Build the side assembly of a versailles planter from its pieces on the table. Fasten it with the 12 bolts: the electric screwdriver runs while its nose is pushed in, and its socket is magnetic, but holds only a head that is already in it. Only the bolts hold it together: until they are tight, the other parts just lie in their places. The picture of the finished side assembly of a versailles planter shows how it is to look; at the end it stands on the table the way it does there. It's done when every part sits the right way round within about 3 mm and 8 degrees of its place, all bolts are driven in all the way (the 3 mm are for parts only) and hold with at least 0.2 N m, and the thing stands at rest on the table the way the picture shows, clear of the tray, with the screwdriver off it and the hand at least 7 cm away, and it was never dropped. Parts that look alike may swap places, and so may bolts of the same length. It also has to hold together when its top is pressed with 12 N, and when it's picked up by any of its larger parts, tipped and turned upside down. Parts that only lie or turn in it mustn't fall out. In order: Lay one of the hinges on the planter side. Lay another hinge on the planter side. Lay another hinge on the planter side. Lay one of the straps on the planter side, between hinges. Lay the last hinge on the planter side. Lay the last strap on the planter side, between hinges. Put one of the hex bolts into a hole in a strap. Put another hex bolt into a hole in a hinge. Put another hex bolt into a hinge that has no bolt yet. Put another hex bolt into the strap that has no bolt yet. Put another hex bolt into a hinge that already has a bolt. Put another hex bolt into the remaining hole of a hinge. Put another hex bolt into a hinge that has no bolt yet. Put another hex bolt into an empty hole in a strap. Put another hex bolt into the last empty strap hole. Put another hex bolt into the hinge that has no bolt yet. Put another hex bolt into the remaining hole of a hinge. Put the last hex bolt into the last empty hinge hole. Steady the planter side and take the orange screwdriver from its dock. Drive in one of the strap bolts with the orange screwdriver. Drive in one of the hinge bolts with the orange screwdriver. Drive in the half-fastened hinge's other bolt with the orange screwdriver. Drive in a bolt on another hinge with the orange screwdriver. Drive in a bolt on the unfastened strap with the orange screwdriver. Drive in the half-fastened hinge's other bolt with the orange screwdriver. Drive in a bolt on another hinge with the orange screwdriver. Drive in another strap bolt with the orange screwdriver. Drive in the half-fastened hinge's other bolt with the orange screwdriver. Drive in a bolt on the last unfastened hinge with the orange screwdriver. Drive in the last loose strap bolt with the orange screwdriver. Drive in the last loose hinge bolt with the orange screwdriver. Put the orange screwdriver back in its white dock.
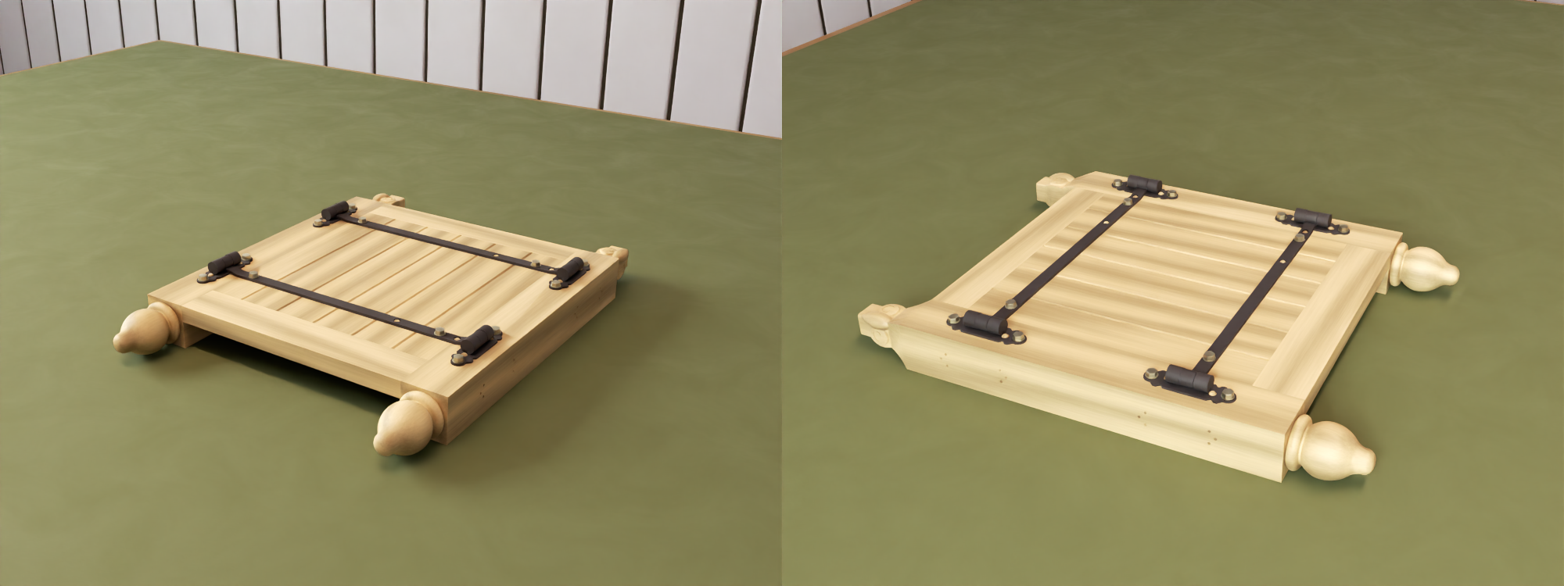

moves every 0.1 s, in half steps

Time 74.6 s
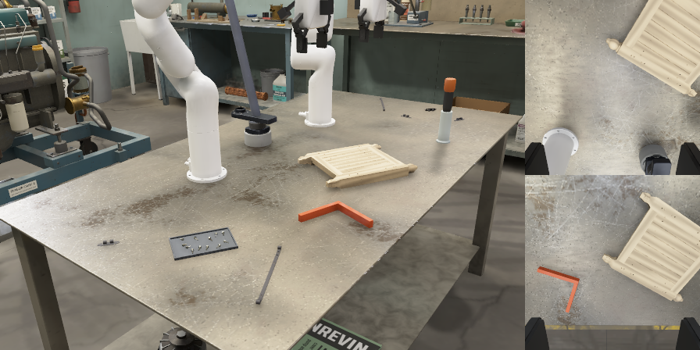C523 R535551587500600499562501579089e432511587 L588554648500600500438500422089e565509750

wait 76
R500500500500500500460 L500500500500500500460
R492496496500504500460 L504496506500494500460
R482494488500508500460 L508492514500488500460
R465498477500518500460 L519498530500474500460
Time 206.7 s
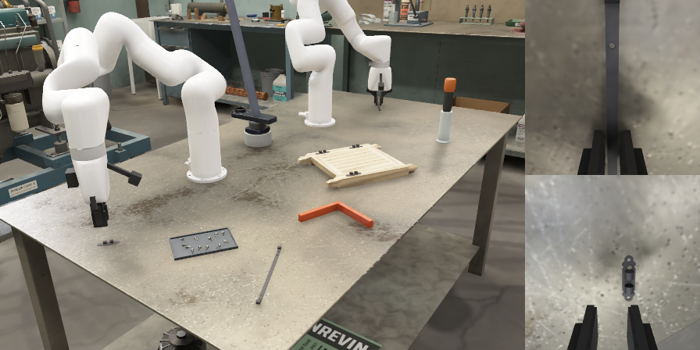C523 R403632504500600500520500402022e391541606 L630644793500600500401500514007e550519772

hold
hold
hold
hold
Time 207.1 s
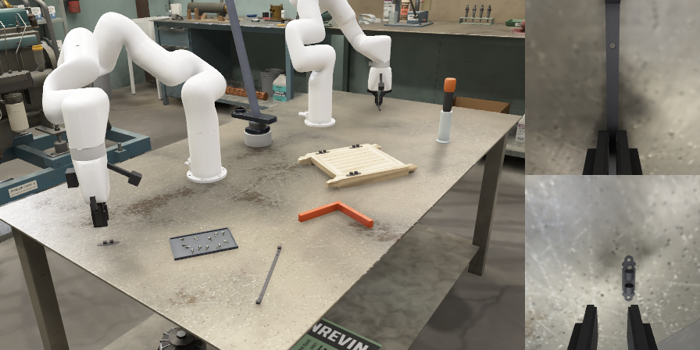C523 R403632504500600500520500402022e391541606 L630644793500600500401500514005e550519772

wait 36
L500498500
L500486496500502500500
L500476488500508500500
L503470464500522500500
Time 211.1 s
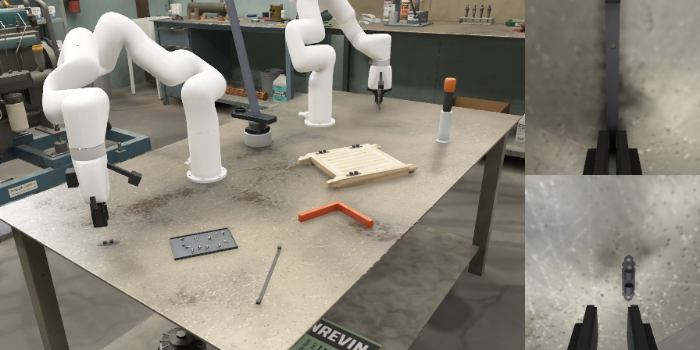C523 R403632504500600500520500402022e391541606 L630641792500600500401500517005e549517770

L504472438500538500500e476492481
L506472414500552500500
L502476406500558502500
L501478398500564502500e468510507
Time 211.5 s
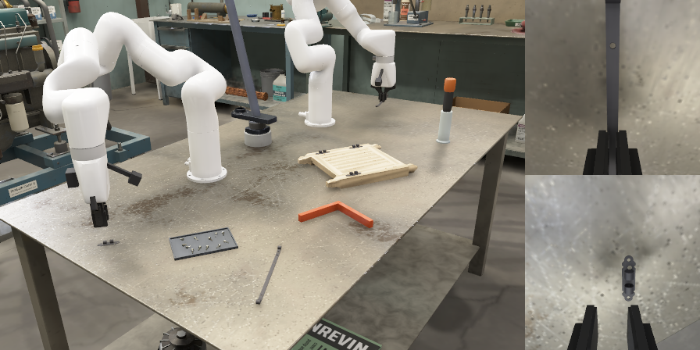C523 R403632504500600500520500402022e391540606 L631636776500600500413500549005e543516766

L502480402500564500500
L500482400498566500500
L498486402498566502500
L496488406498564502500e501518526
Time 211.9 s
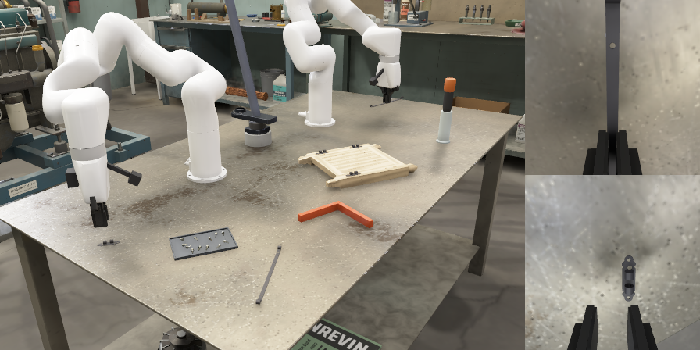C523 R403632504500600500520500402022e391541606 L630632755500600500445500584005e539519770

L496486404498564500500
L494488408500562500500
L494490408500564500500e527510523
L492494408500564500500
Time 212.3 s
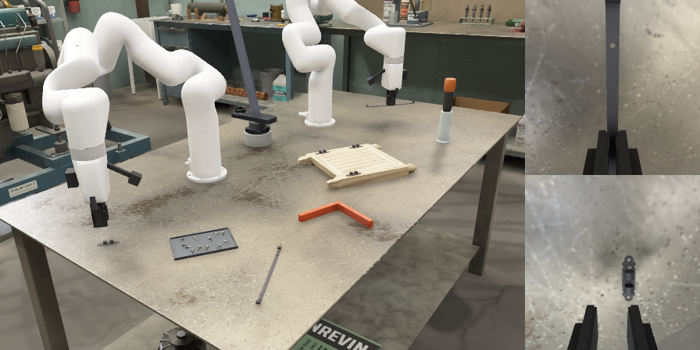C523 R403632504500600500520500402022e391541606 L629629735500600500490500599005e542522775

L492494410500564500500
L490494410500564500500e550504513
L488494412498564502500
L486494414498562502500
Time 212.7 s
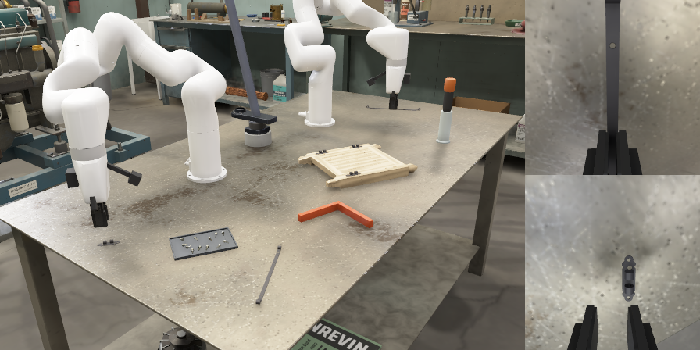C523 R403632504500600500520500402022e391540606 L627628716500600500537500593005e553522777

L484492414500562500500
L482494416500562500500e558500495
L480494418498564500500
L480494422498564500500
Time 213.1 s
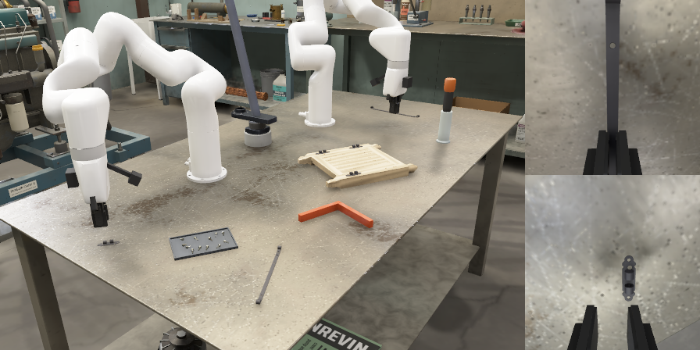C523 R403632504500600500520500402022e391540606 L623627699500600500574500567005e565522776

L478494425500564500500
L476494423500566500500e559496475
L472494425500564500500
L472494427498562500500
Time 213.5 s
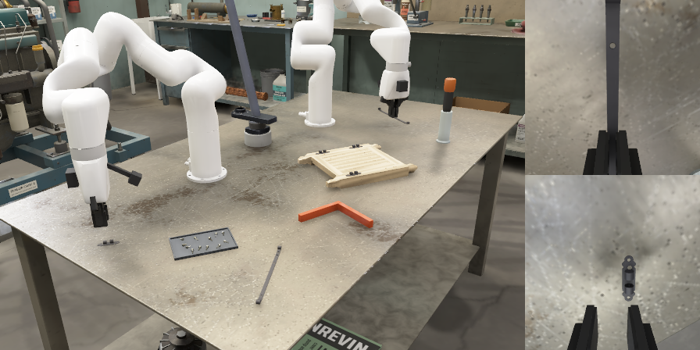C523 R403632504500600500520500402022e391540606 L619626685500600501595500530005e577520770

L470496431500562500500
L470496431500564500500e549500459
L468496429498564500500
L468498431498562500500
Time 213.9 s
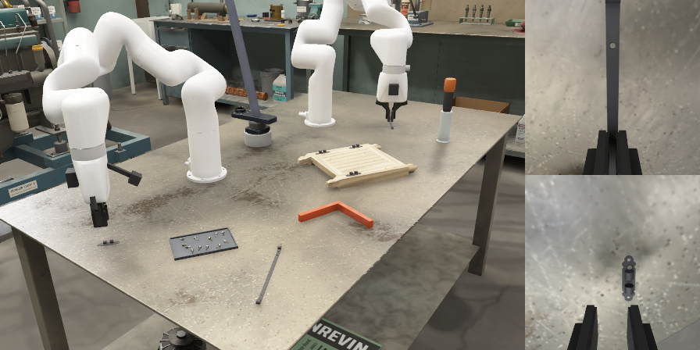C523 R403632504500600500520500402022e391540606 L612625668500600500598500478005e587520761

L466498433500564500500e541500449
L464498433500564500500
L462498435500564500500
L460498437500562500500e535508449
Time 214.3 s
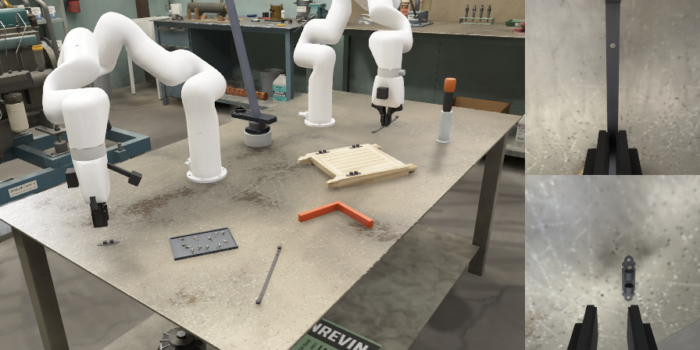C523 R403632504500600500520500402022e391540606 L605625655500600501581500441005e595519749

L458496435498564500500
L456496439498564500500
L454498439500564500500
L455500443500562500500
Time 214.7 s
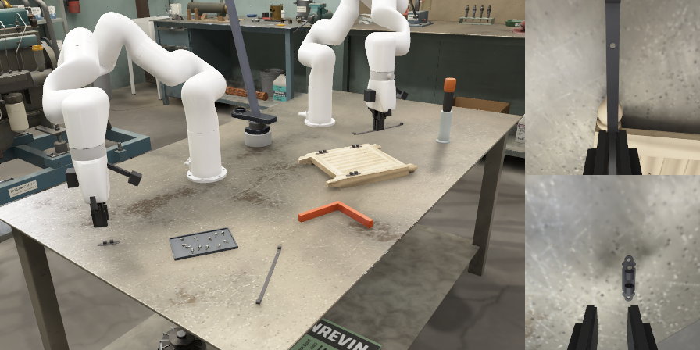C523 R403632504500600500520500402022e391540606 L595624640500600501539500408005e602522738

L451500443500564500500
L449500445498564500500e527522447
L447500447498564500500
L449502449500564500500
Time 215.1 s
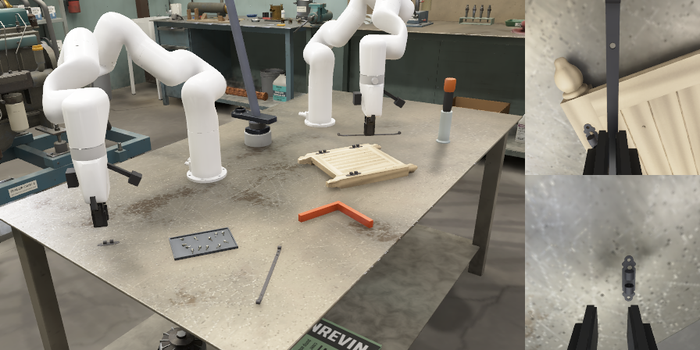C523 R403632504500600500520500402022e391540606 L585624629500600500494500400005e607526726

L443502447500566500500
L445502451498562500500
L445502453498562500500
L445502453498562500500
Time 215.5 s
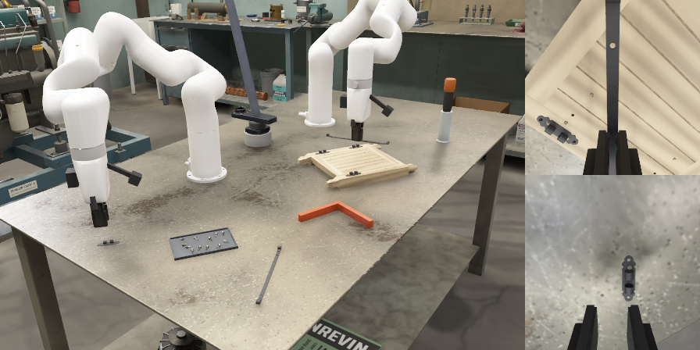C523 R403632504500600500520500402022e391540606 L575625619500600500454500411005e609531713

L441506455500564500500
L445510459500560498500
L447510463500554498500
L457510471498542500500
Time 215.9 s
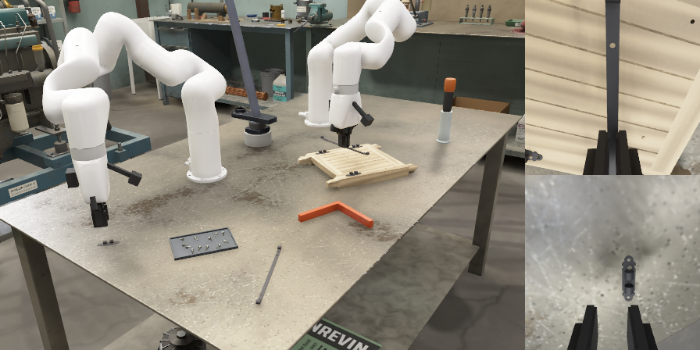C523 R403632504500600500520500402022e391540606 L561627609501600500417501444005e608537700

L465510477498534500500
L478512485500524500500
L482510488500516500500
L490512494498510500500
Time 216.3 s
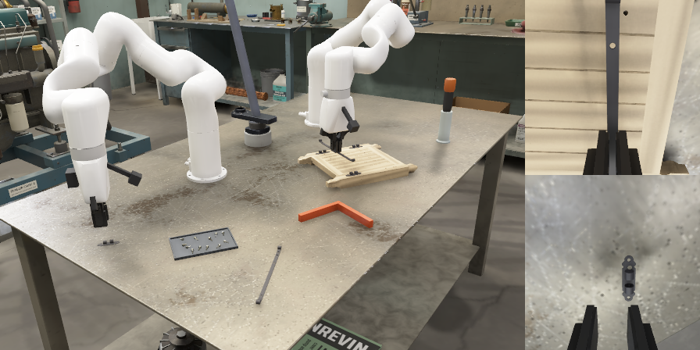C523 R403632504500600500520500402022e391540606 L556629605501600500408501462005e607540694

L494510496498506500500
hold
L498500500
hold
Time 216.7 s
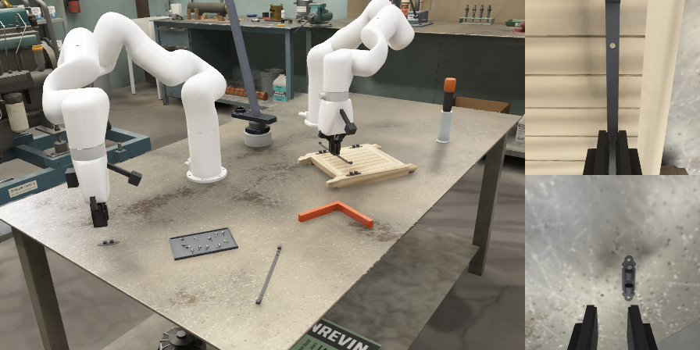C523 R403632504500600500520500402022e391541606 L555630605501600499407500464005e607541694

L500500500
hold
hold
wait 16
L500500498
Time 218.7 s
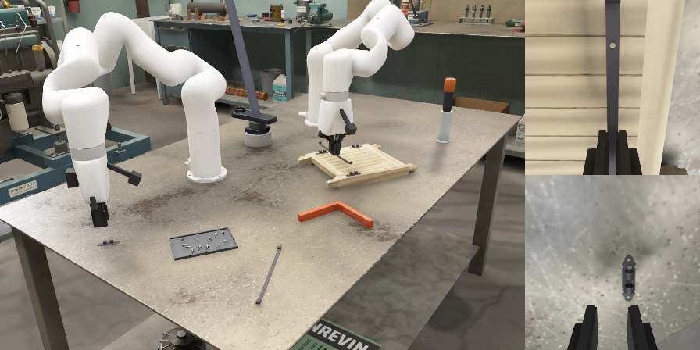C523 R403632504500600500520500402022e391541606 L555630605501600499407500464005e607541694

L502502494
L504504490
L506506490
L504506490
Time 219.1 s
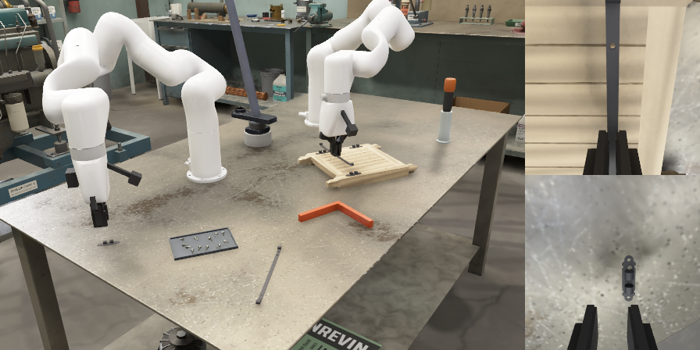C523 R403632504500600500520500402022e391540606 L555631603501600499407500464005e607542693

L504506490
L504506490
L504504490
L502506492
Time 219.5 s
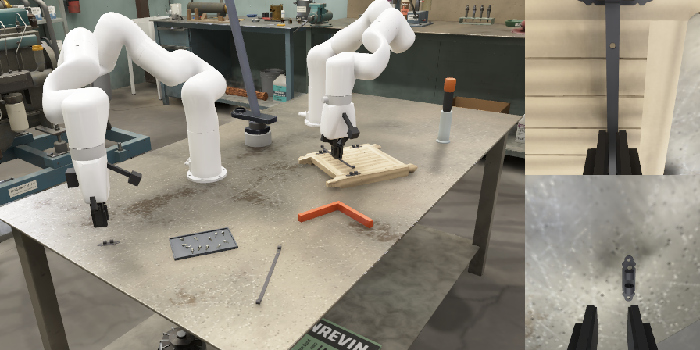C523 R403632504500600500520500402022e391540606 L556632601501600499407500464005e607543691

L500506494
L502508498
L502508498
L502508500
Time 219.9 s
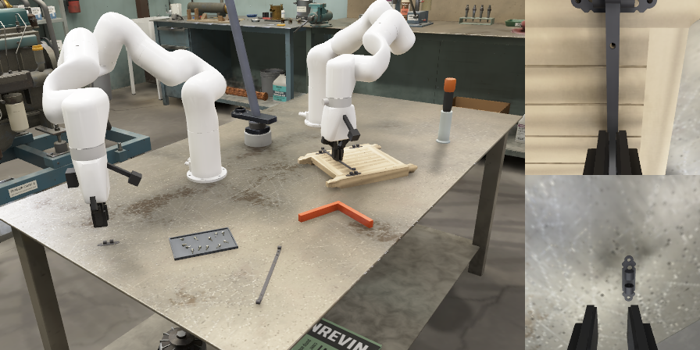C523 R403632504500600500520500402022e391540606 L557634600501600499407500464005e607544690

L498506500
L498504500
L500506502
hold
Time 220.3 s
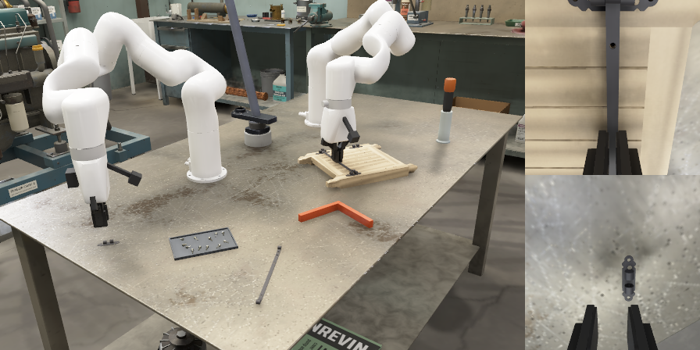C523 R403632504500600500520500402022e391541606 L556635600501600499407500464005e607544690

hold
L500502500
hold
hold
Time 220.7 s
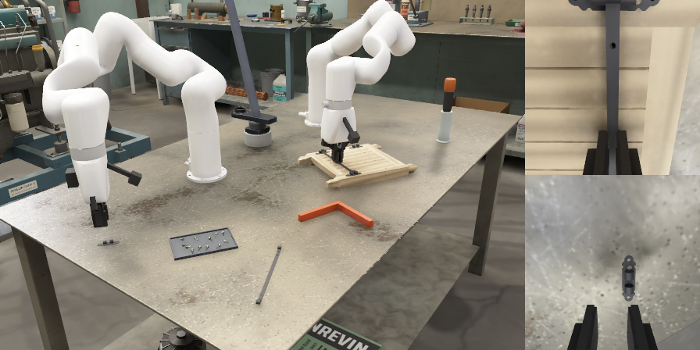C523 R403632504500600500520500402022e391541606 L557636600501600499407500464005e607544690

L500500500
L500502500
L500504500
L500504500
L500504500
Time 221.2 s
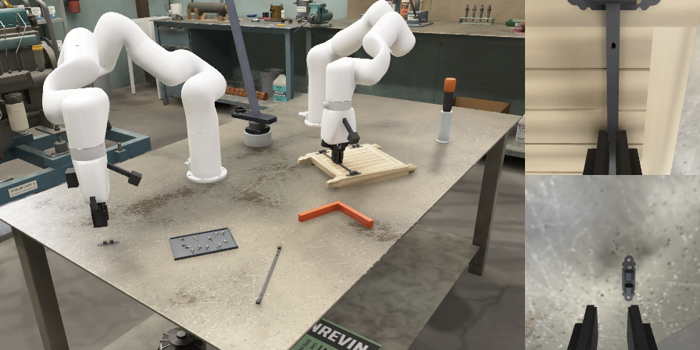C523 R403632504500600500520500402022e391541606 L557636600501600499407500464005e607544690

L500504500
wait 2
L500502500
hold
L500500500500500500500
hold
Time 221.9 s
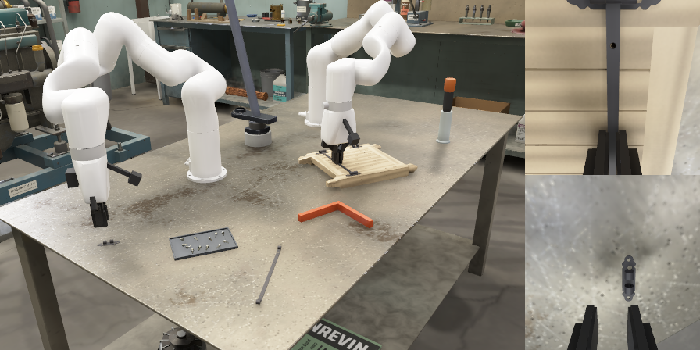C523 R403632504500600500520500402022e391541606 L556636600500600499407500464005e607545690

hold
hold
hold
hold
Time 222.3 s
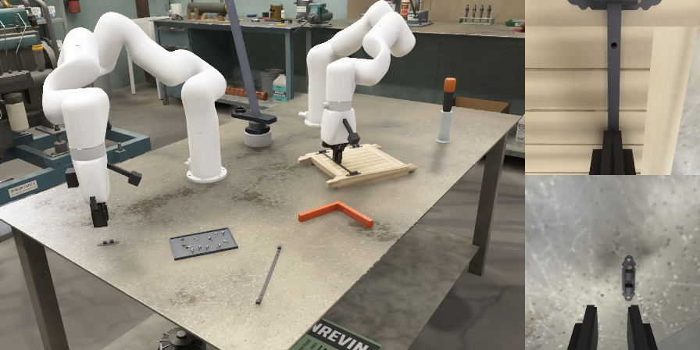C523 R403632504500600500520500402022e391541606 L556636600500600500407500464000e607545690

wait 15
L500500500
L500498500500500500514
L500498500500500500509
hold
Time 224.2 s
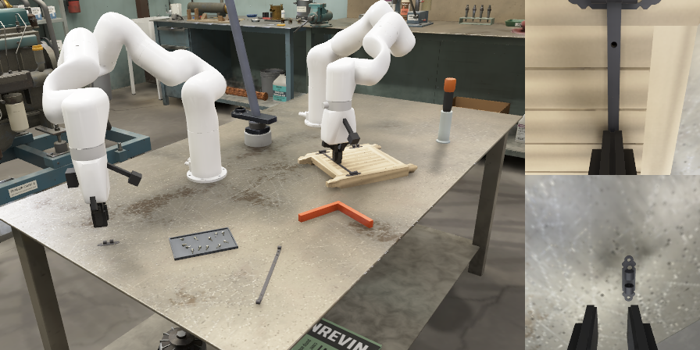C523 R403632504500600500520500402022e391541606 L556636601500600500407500464003e607545690

hold
hold
hold
L500496500
